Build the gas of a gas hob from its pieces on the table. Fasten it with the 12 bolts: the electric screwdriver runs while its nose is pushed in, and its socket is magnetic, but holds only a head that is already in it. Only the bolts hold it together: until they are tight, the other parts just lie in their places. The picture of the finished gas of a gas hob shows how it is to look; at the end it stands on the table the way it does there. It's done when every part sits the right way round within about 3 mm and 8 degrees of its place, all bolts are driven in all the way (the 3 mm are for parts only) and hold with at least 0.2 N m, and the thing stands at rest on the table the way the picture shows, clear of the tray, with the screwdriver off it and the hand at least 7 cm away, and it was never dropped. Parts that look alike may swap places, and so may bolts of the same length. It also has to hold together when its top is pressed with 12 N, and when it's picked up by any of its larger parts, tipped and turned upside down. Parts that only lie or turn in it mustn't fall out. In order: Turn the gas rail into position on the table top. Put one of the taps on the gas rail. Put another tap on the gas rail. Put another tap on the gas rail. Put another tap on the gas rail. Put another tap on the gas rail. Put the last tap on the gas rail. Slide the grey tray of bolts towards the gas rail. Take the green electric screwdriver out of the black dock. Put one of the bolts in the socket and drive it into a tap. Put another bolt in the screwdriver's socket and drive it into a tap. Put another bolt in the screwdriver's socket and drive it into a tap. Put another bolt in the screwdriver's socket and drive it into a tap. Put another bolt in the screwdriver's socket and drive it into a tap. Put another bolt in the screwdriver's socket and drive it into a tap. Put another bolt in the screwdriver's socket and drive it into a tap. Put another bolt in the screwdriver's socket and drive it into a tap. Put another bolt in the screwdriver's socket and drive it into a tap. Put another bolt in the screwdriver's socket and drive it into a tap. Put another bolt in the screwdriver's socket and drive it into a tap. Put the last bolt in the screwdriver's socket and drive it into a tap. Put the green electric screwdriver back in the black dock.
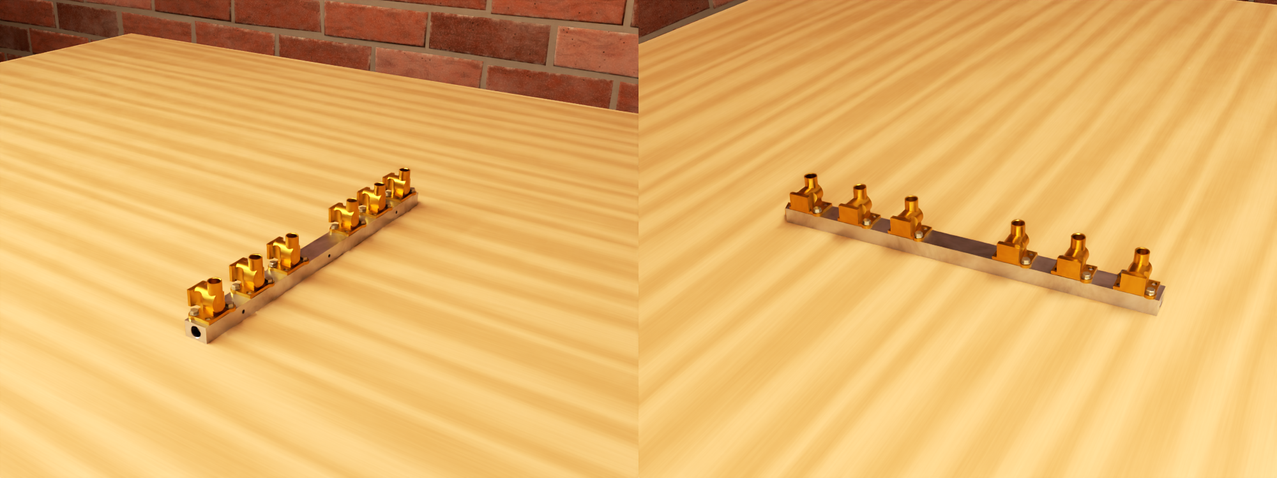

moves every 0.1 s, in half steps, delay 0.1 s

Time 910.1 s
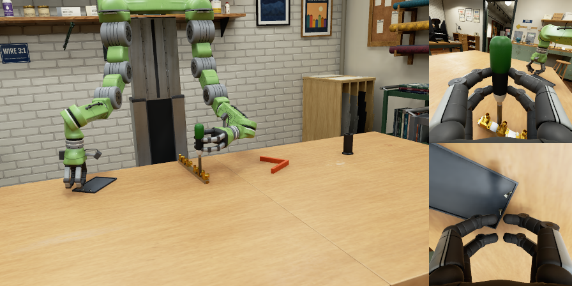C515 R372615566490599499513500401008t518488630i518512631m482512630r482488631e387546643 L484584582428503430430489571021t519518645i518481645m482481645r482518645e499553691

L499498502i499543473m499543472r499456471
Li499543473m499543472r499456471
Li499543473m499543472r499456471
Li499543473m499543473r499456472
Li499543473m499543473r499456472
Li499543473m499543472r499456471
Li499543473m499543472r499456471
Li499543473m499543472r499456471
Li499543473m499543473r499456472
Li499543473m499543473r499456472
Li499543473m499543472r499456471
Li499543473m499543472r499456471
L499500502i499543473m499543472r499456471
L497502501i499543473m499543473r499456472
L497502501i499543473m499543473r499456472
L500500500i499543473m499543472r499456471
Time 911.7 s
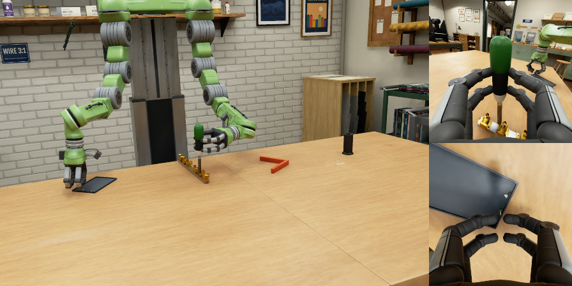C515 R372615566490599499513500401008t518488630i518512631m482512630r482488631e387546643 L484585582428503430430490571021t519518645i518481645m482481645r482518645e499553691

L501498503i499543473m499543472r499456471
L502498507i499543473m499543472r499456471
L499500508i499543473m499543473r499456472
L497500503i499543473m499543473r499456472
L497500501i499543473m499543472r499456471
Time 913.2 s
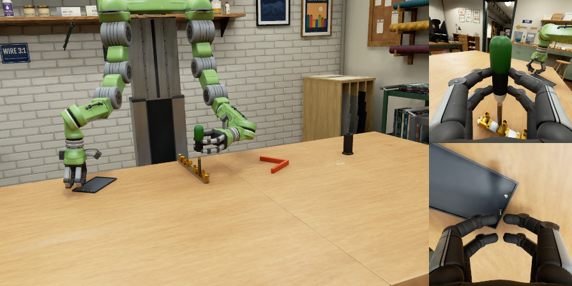C515 R372615566490599499513500401008t518488630i518512631m482512630r482488631e387546643 L484586582428502430430490571021t519518645i518481645m482481645r482518645e499553691

Li499543473m499543473r499456472
Li499543473m499543473r499456472
Li499543473m499543473r499456472
Li499543473m499543473r499456472
Li499543473m499543473r499456472
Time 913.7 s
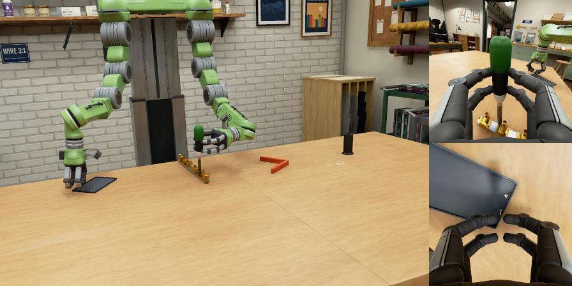C515 R372615566490599499513500401008t518488630i518512631m482512630r482488631e387546643 L484586582428502430430490571021t519518645i518481645m482481645r482519645e499553691

Li499543473m499543473r499456472
Li499543473m499543473r499456472
Li499543473m499543473r499456472
L498498506496500499500i499543473m499543473r499456472
L496498509493500497500i499543473m499543473r499456472
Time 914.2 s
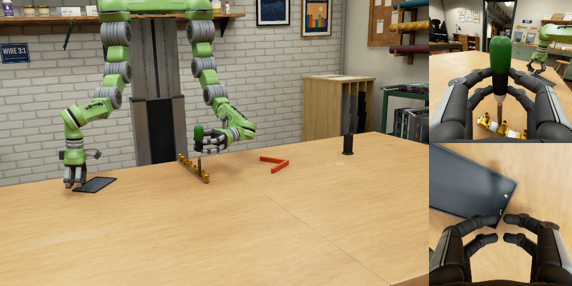C515 R372615566490599499513500401008t518488630i518512631m482512630r482488631e387546643 L484586582428502430430491571021t519518645i518481645m482481645r482519645e499553691

L494498515489500496500i499543473m499543473r499456472
L495498517487500495500i499543473m499543473r499456472
L494498515489500496500i499543473m499543473r499456472
L496498511491500496500i499543473m499543472r499456471
L497498507i499543473m499543472r499456471
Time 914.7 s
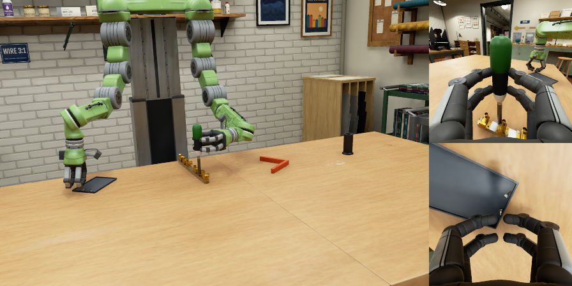C515 R372615566490599499513500401008t518488630i518512631m482512630r482488631e387546643 L482586585429499430430499571021t519518645i518481645m482481645r482518645e497555693

Li499543473m499543473r499456472
L499496504498500499500i499543473m499543473r499456472
Li499543473m499543473r499456472
Li499543473m499543473r499456472
Li499543473m499543473r499456472
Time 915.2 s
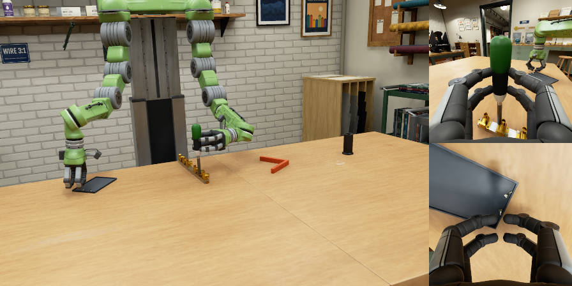C515 R372615566490599499513500401008t518488630i518512631m482512630r482488631e387546643 L482586586429498430430501571021t519518645i518481645m482481645r482518645e497555694

Li499543473m499543473r499456472
L502500501i499543473m499543473r499456472
L502506501i499543473m499543473r499456472
L502508501i499543473m499543473r499456472
L501508503i499543473m499543473r499456472
L500510504500502500500i499543473m499543473r499456471
Li499543473m499543473r499456471
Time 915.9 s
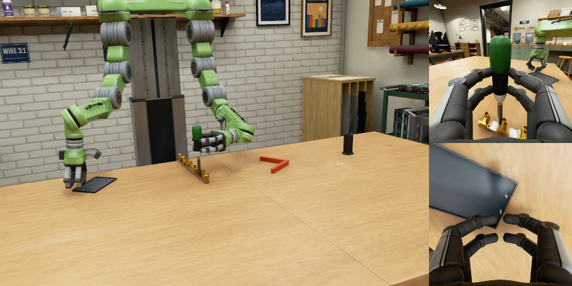C515 R372615566490600499513500401008t518488630i518512631m482512630r482488631e387545643 L482587586429498430430501571021t519518645i518481645m482481645r482519645e498555693

L501508503i499543473m499543473r499456471
Li499543473m499543473r499456471
Li499543473m499543473r499456471
Li499543473m499543473r499456471
Li499543473m499543473r499456471
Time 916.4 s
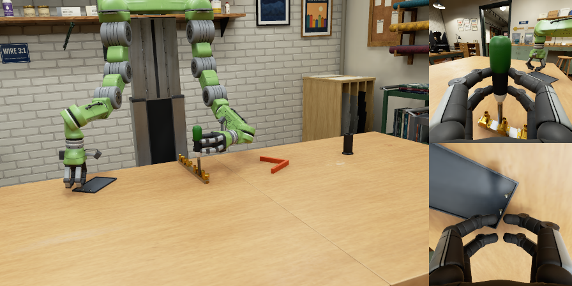C515 R372615566490600499513500401008t518488630i518512631m482512630r482488631e387545643 L483587586428498431431501572021t519518645i518481645m482481645r482519645e498555692

L500508504i499543473m499543473r499456471
Li499543473m499543473r499456471
L500508504i499543473m499543473r499456471
Li499543473m499543473r499456471
L499508504i499543473m499543473r499456471
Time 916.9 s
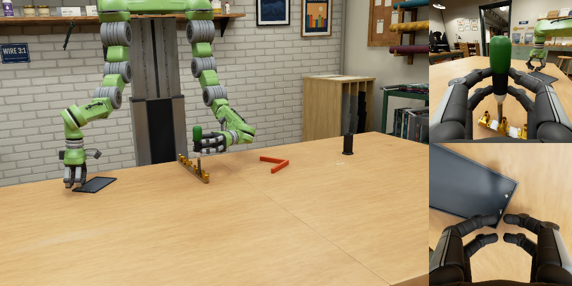C515 R372615566490600499513500401008t518488630i518512631m482512630r482488631e387545643 L483587586428498431431501572021t519518645i518481645m482481645r482519645e498555692

L499508504i499543473m499543473r499456471
Li499543473m499543473r499456471
L500508506i499543473m499543473r499456471
Li499543473m499543473r499456471
Li499543473m499543473r499456471
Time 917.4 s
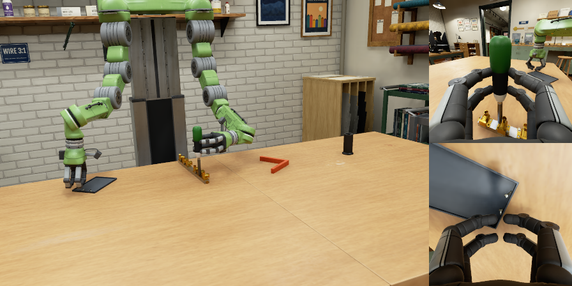C515 R372615566490599499513500401008t518488630i518512631m482512630r482488631e387545643 L483588586428498431431501572021t519518645i518481645m482481645r482519645e498555692

L499508504i499543473m499543473r499456471
Li499543473m499543473r499456471
Li499543473m499543473r499456471
L500508504i499543473m499543473r499456471
Li499543473m499543473r499456471
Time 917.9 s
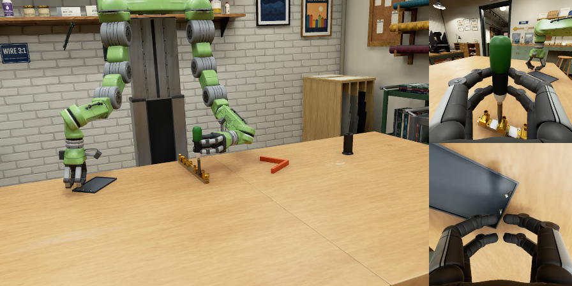C515 R372615566490599499513500401008t518488630i518512631m482512630r482488631e387545643 L483588586428498431431501572021t519518645i518481645m482481645r482519645e498555692

Li499543473m499543473r499456471
L499508504i499543473m499543473r499456471
Li499543473m499543473r499456471
Li499543473m499543473r499456471
Li499543473m499543473r499456471
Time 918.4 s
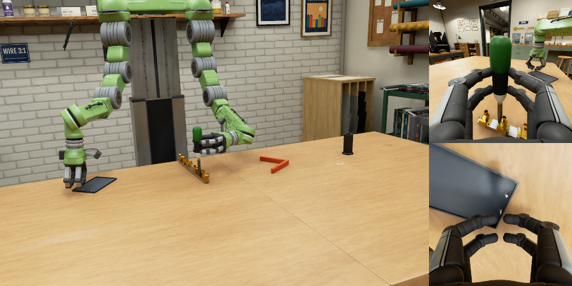C515 R372615566490600499513500401008t518488630i518512631m482512630r482488631e387545643 L483588586428498431431501572021t519518645i518481645m482481645r482519645e498555692

Li499543473m499543473r499456471
Li499543473m499543473r499456471
Li499543473m499543473
Li499543473m499543473
Li499543473m499543473
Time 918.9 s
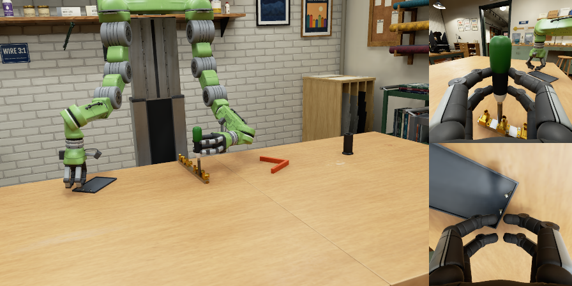C515 R372615566490599499513500401008t518488630i518512631m482512630r482488631e387545643 L483588586428498431431501572021t519518645i518481645m482481645r482519645e498555692

Li499543473m499543473
Li499543473m499543473
Li499543473m499543473
Lt500467482i499540477m499540477r499454469
Lt500466480i499537479m499538479r499452466
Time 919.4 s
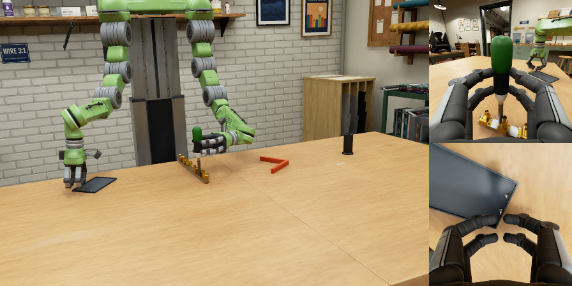C515 R372615566490599499513500401008t518488630i518512631m482512630r482488631e387545643 L483588585429498430430501571021t519521647i518484643m482483643r482521647e498555692

Li499539477m499539477r499453467
Lt499468482i499542475m499541475r499454469
Lt499470484i499544473m499544473r499456471
Li499545472m499544472
Li499544472m499544472
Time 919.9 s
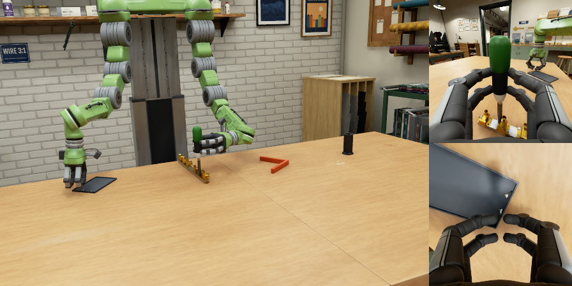C515 R372615566490600499513500401008t518488630i518512631m482512630r482488631e387545643 L482588586428498430430501572021t519517645i518480645m482480645r482518645e498555692

Li499544472m499544472
Li499544472m499544472
Li499544472m499544472
Li499544472m499544472
Li499544472m499544472
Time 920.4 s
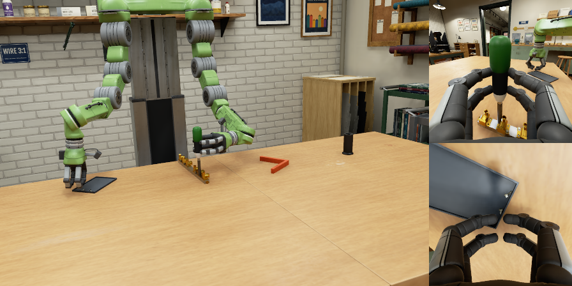C515 R372615566490600499513500401008t518488630i518512631m482512630r482488631e387545643 L483588586428498431431501572021t519518645i518480645m482481645r482518645e498555692

Li499544472m499544472
Li499544472m499544472
L500504504m499544472
L500498504
L501494503504500501500
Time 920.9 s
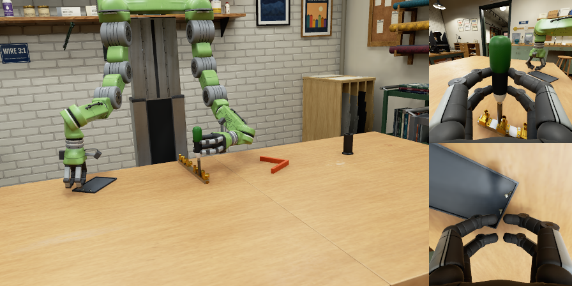C515 R372615566490599499513500401008t518488630i518512631m482512630r482488631e387545643 L483588586428498431431501572021t519518645i518480645m482480645r482518645e498555692

L504496495511500504500
L508498486519500507500
L513498477523500511500r499457472
L515500474527500513500
L517502472530500512500i499544472m499544472
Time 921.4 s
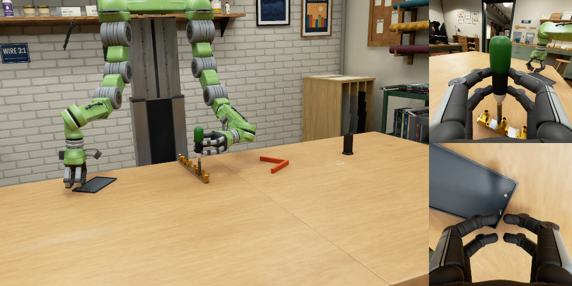C515 R372615566490599499513500401008t518488630i518512631m482512630r482488631e387546643 L484588583428502431431489571021t519518645i518480645m482480645r482518645e499553690

L516504476528500511500i499544472m499544472
L511504483522498509500i499544472m499544472
L504496489513498505500i499544472m499544472
L501482496506500502500i499544472m499544472
L496462500i499544472m499544472r499457472
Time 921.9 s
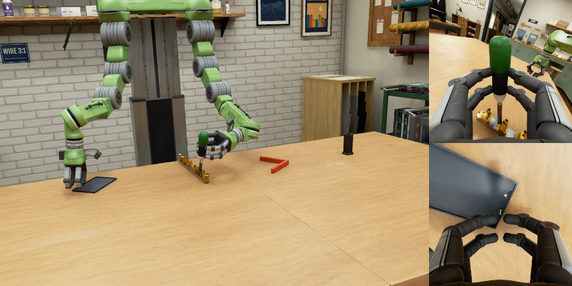C515 R372615565490599499513500401008t518488630i518512631m482512630r482488631e387546643 L487589577428510432433467566021t519518645i518480645m482480645r482518645e502549683

L485444505497500497500i499544472m499544472r499457472
L469440509491498494500i499544472m499544472r499457472
L449444515484496492500i499544472m499544472r499457472
L436450522478494491500i499544472m499544472r499457472
L432454527476494491500i499544472m499544472r499457472
